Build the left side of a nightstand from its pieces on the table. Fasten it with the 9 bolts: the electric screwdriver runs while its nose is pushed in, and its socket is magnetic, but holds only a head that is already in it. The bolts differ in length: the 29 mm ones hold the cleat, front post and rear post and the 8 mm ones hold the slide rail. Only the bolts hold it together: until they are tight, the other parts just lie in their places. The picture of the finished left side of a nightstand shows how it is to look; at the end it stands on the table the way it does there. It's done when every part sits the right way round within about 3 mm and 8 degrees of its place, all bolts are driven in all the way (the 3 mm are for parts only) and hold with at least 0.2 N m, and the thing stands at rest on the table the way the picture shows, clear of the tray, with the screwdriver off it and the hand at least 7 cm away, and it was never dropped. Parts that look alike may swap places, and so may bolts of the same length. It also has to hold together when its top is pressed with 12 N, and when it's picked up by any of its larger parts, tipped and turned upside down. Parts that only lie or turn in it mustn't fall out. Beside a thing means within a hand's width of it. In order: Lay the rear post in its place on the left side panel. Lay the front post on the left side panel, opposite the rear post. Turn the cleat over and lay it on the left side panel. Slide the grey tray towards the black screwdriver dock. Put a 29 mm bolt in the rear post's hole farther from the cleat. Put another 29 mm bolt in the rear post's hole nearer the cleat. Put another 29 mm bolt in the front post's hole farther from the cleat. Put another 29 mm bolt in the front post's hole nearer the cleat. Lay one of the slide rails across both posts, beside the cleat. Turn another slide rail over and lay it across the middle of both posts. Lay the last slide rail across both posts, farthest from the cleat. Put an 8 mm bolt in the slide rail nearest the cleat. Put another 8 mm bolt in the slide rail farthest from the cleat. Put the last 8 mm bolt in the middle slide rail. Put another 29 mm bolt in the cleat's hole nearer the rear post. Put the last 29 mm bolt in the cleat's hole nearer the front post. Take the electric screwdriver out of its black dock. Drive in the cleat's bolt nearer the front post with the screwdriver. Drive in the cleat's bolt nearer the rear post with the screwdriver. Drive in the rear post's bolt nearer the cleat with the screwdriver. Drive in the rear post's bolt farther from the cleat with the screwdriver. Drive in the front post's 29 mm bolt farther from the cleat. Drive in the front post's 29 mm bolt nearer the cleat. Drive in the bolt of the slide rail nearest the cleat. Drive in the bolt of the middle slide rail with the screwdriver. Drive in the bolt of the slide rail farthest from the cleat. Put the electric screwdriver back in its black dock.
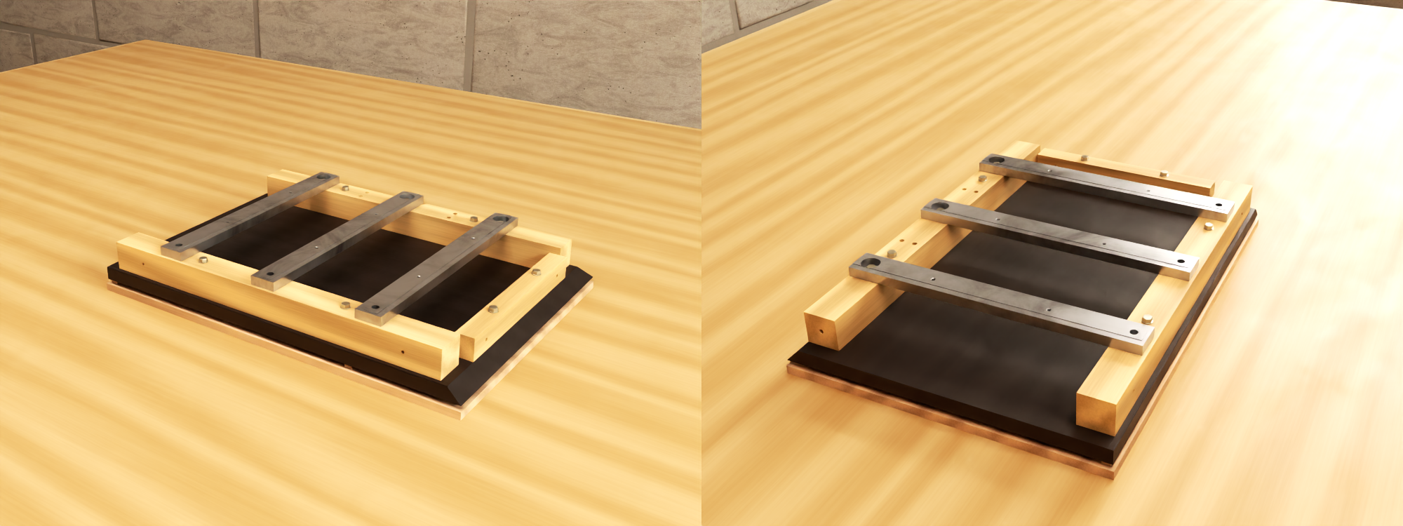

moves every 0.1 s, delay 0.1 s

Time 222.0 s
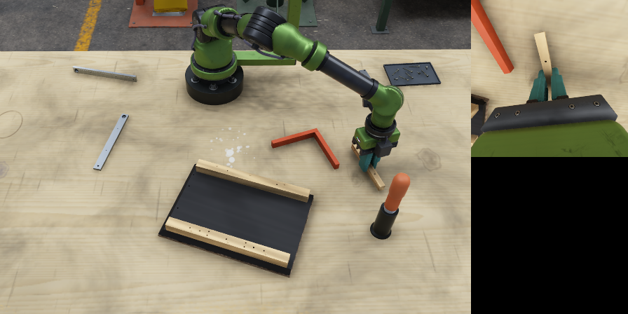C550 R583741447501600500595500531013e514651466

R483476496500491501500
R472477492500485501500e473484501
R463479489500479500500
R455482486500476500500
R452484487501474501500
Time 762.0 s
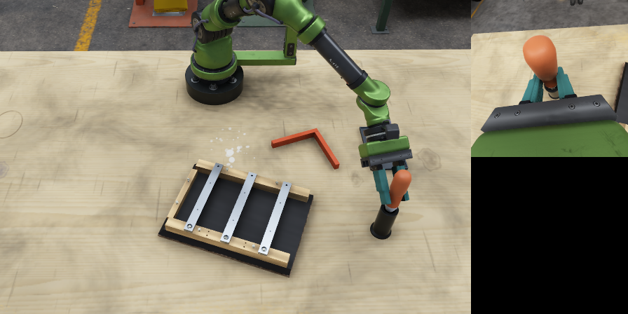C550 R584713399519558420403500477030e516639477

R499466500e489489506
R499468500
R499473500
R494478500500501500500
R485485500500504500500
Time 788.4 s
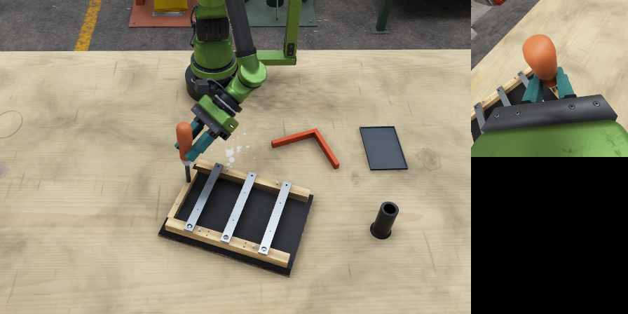C550 R470709429435556449438500579029e489617503

hold
hold
R501504501
hold
hold
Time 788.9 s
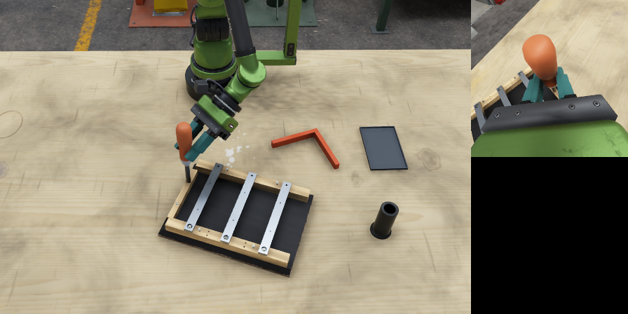C550 R470710429435556448438500578029e489617503

R500505501
hold
hold
hold
hold
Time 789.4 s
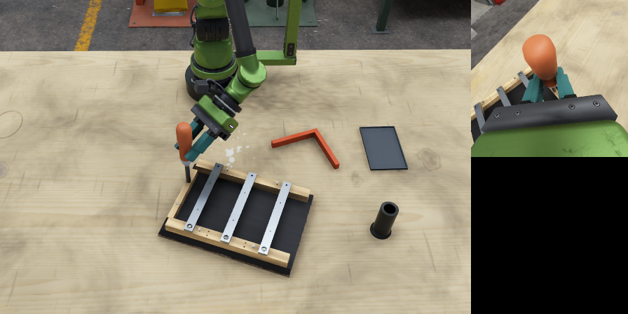C550 R470710429435556449438500579029e489617503

hold
hold
Re508500501
hold
R501504501
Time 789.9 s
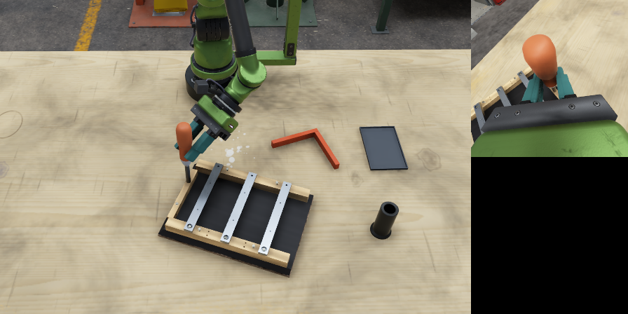C550 R470710429435556449438500579029e490617503

hold
hold
hold
hold
R500501500
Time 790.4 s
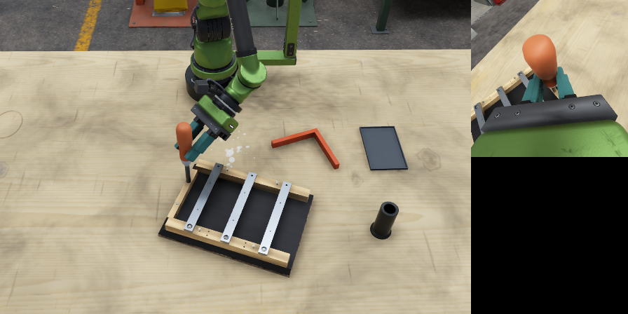C550 R470710429435556449438500579029e491617504

R500497500
R500491499
R501486498
R503480499
R508481503
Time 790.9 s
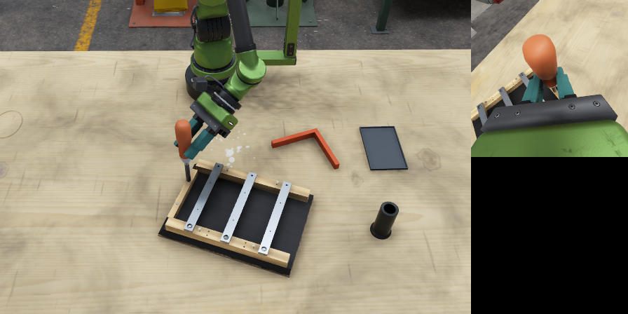C550 R471705428435557449438500579029e489615508

R518485507
R528490511
R537496513
R540499513
R531500511
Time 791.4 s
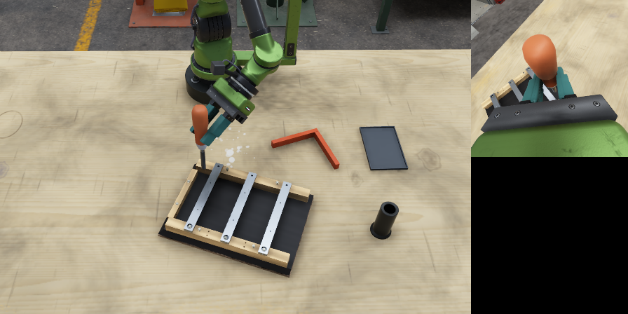C550 R484700433435557449438500579029e491615511

R519500507
R509501503
hold
hold
hold
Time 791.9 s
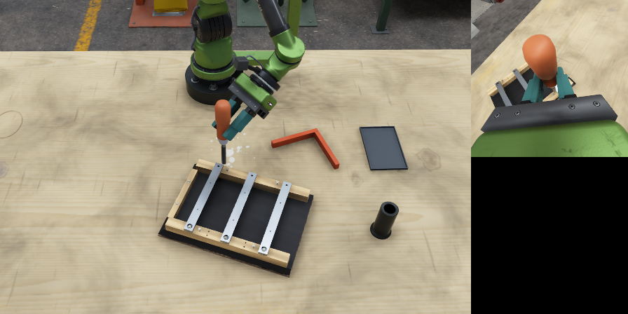C550 R491700436435557449438500579029e493615511

hold
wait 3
R500499500
hold
hold
hold
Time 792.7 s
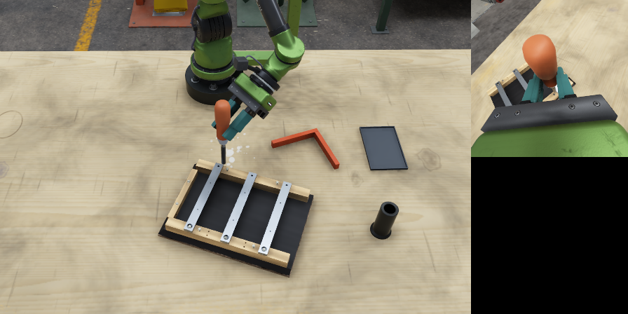C550 R491700436435557449438500579029e493615511

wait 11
R500501500
R501502500
R502503500
R503504500
R504504500
R504504501
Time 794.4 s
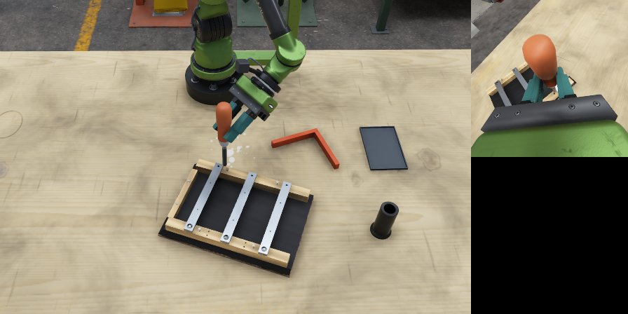C550 R492702436435557449438500579029e494616509

R504505501
R503505501
R502504501
R501504501
R501504501
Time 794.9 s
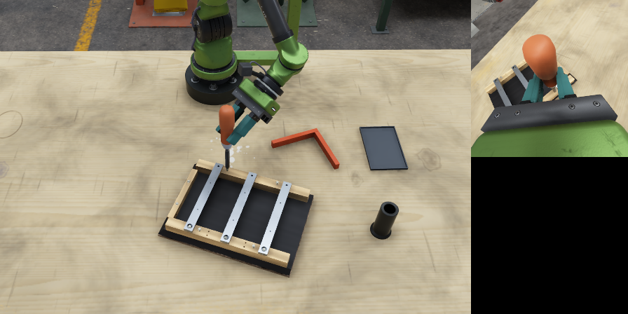C550 R494705436435557449438500579029e495616507

R500503500
R500503500
R499503500
R500503501
R500503501
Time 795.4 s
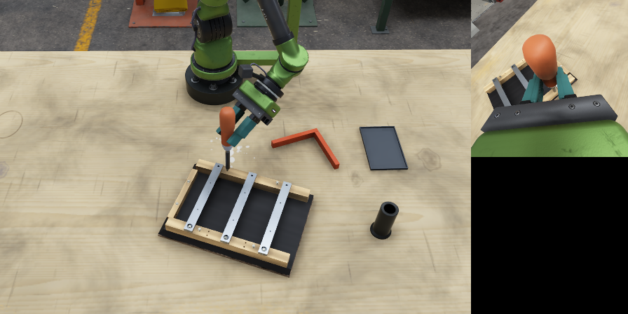C550 R494706436435557449438500579029e495617506

R500504500
R499504500
R499504501
hold
R500503501
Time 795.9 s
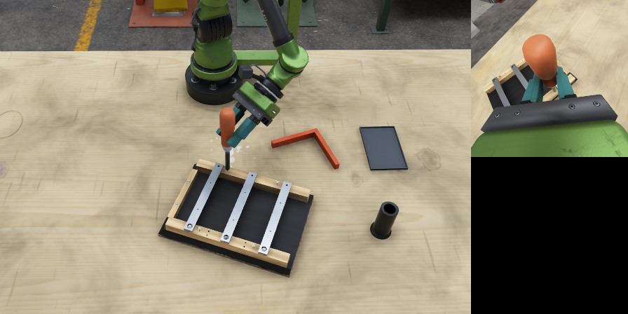C550 R494706436435556449438500579029e496617505

hold
R500504501
R500504501501500499500
hold
hold
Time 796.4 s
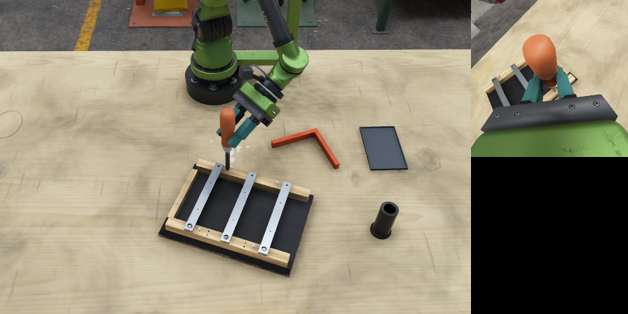C550 R494707437435556449438500579029e496617505

hold
hold
hold
hold
R500504501
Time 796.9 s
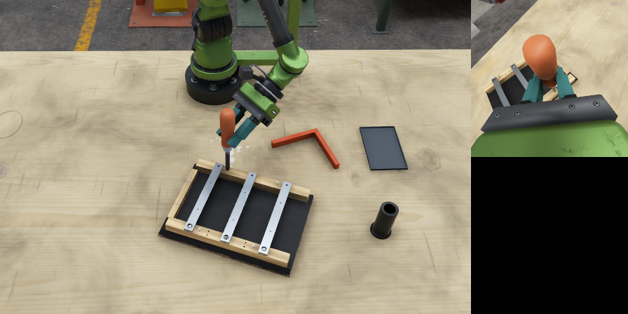C550 R494707437435556449438501579029e496617505

hold
hold
hold
R500504501
hold
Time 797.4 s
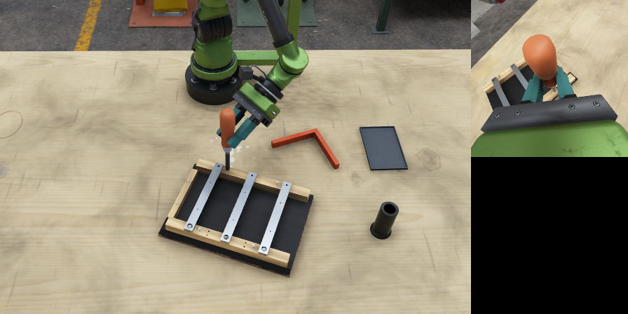C550 R494707437435556449438501579029e496617505

R500504501
hold
R500504501
hold
R500504501
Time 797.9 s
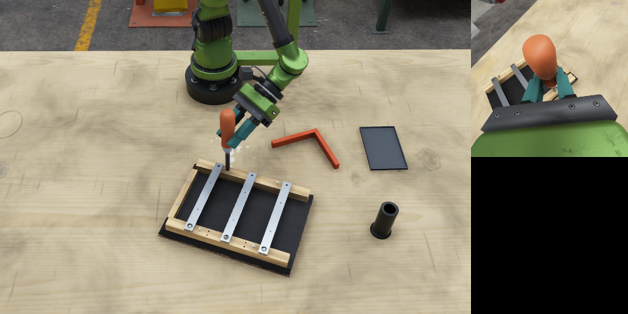C550 R494707437435556448438501579029e496617504

hold
R500504501
hold
R500505501
hold
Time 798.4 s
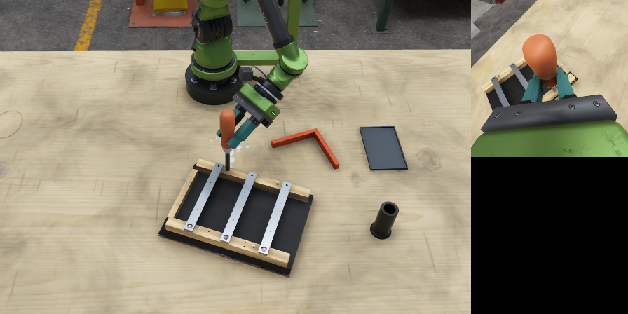C550 R494708437435556448438501579029e496617504

hold
hold
hold
hold
hold
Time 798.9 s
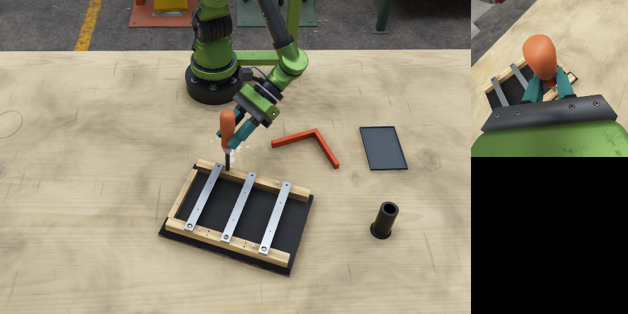C550 R494708437435556448438501579029e496617504

R500504501
hold
hold
R500504501
hold
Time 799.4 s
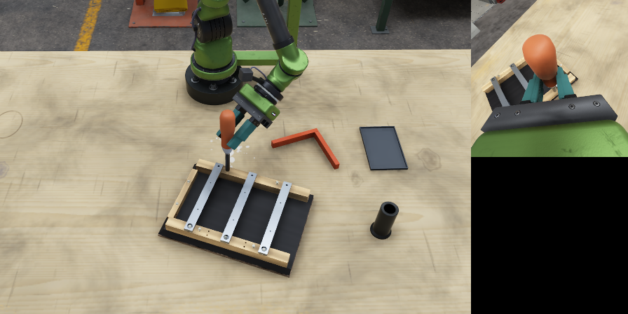C550 R494708437435556448438501579029e496617504

hold
R500504501
hold
hold
R500504501
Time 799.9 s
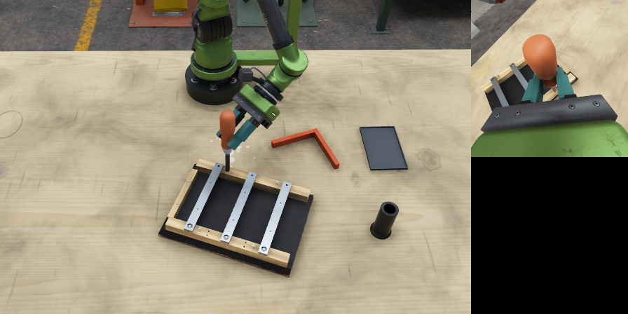C550 R494708437435556448438501579029e496617504

hold
R500504501
hold
hold
hold
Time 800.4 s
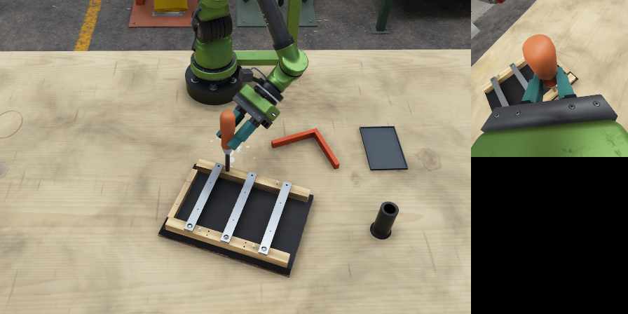C550 R494708436435556449438500579029e497618504

Re504500502
hold
hold
hold
hold
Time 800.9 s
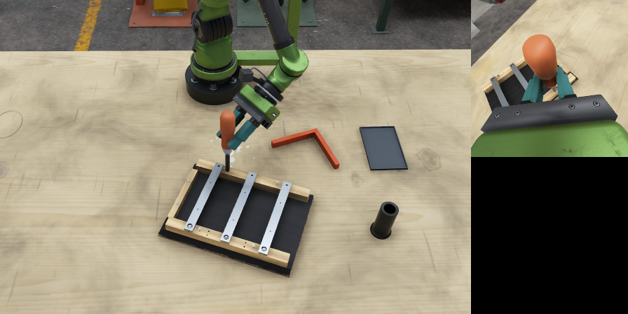C550 R494708436435556449438500579029e498618504

hold
hold
hold
hold
hold
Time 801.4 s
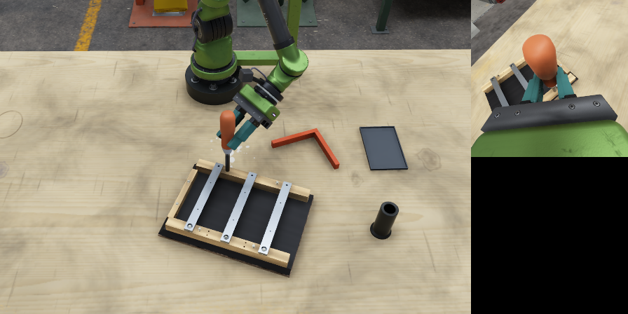C550 R494708436435556449438500579029e498618504

hold
hold
hold
hold
hold
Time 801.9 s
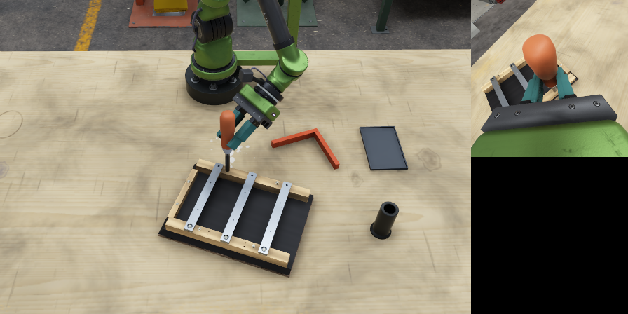C550 R494708436435556449438500579029e498618504

hold
hold
hold
hold
hold
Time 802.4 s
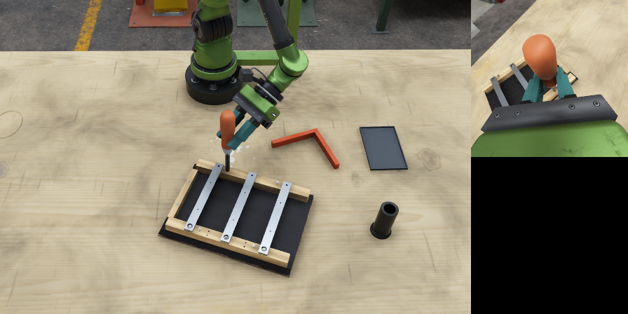C550 R494708436435556449438500579029e498618504

hold
hold
hold
hold
R500502501
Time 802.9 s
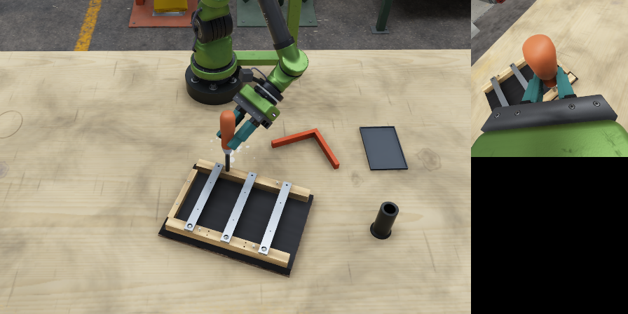C550 R494708436435556449438500579029e498618504

R500499500
R500495500
R500490500
R501484499
R504481498
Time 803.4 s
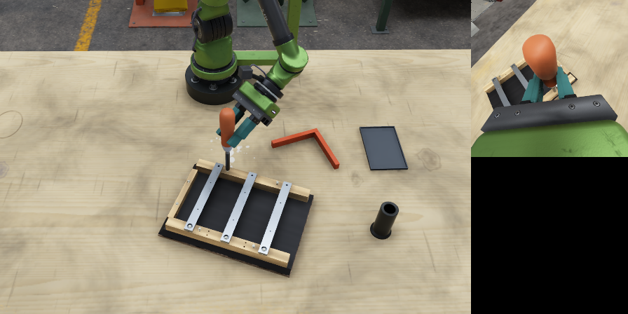C550 R494705436436557449438500578029e496617506

R511484495
R520489492
R532494488
R543496484
R544499482
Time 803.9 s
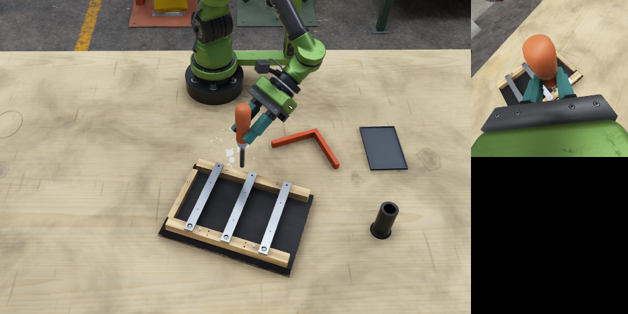C550 R507699431435557450438500579029e500618503

R539503483
R528503488
R518501493
R509499497
hold
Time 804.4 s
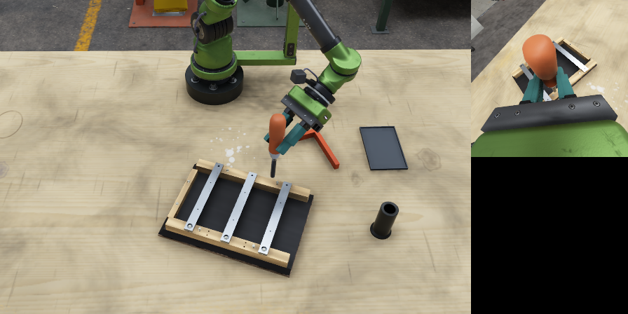C550 R521700426436557449438500579029e508623496

R501499500
hold
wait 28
R500500500
hold
R501502500
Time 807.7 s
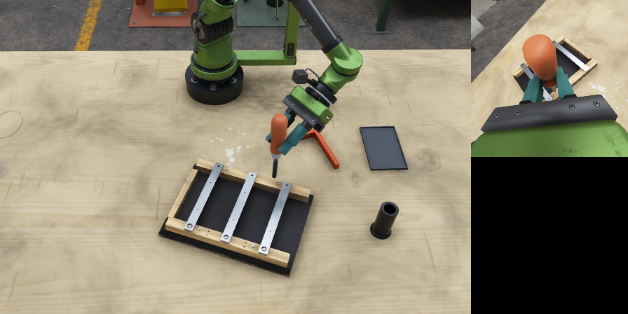C550 R521700426436557449438500579029e508623496

R502503500
R503503501
R503503501
R503504500
R503504500
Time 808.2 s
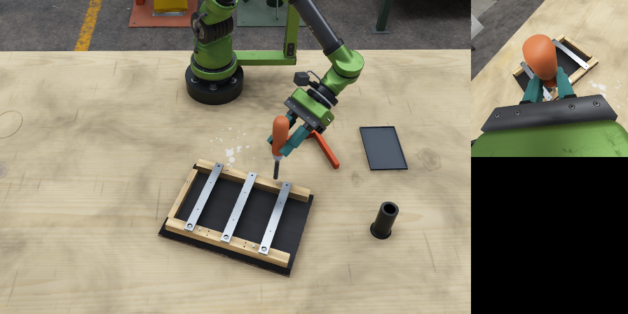C550 R522702426436557449438500579029e509624495

R503504500
R502504500
R501503500
R501503500
R501504500
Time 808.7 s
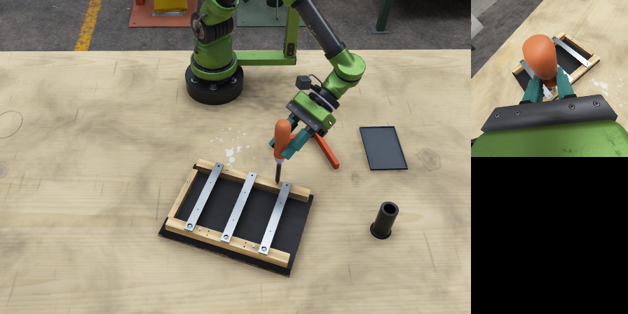C550 R523704426436557449438500579029e511625493

R501504500
R501503501
R501502501
R501503501501500499500
R500502501
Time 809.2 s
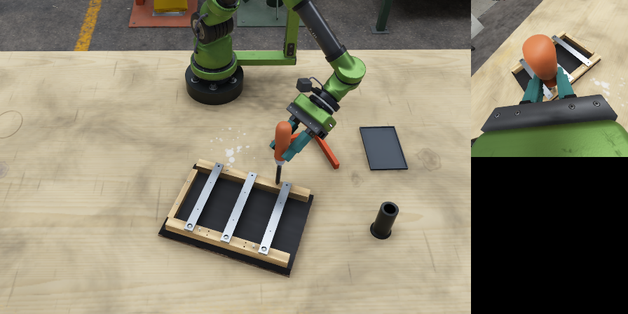C550 R523706426435557449438500579029e512626493

R500503501
hold
R500503501
R501504501
R501504502
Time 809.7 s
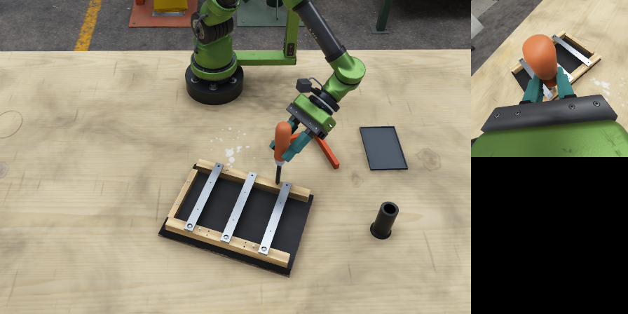C550 R523706426435557449438500579029e512626493

R500504502
R500504502
hold
hold
hold
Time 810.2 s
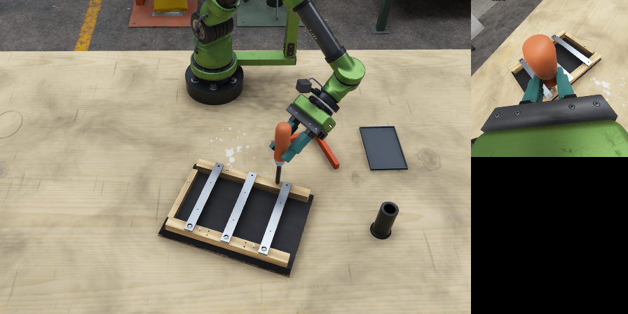C550 R523707426435557449438501579029e512626493

hold
hold
hold
hold
R500504502
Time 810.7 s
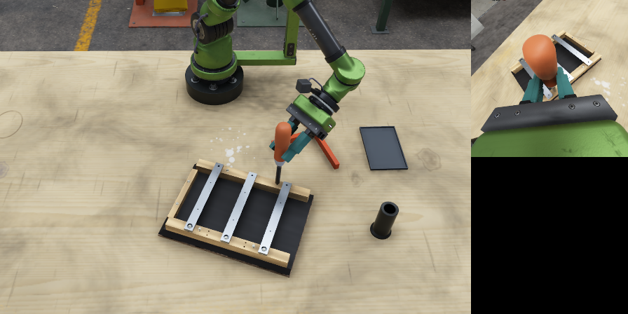C550 R523707426435557449438501579029e512626493

hold
hold
hold
hold
R500504501
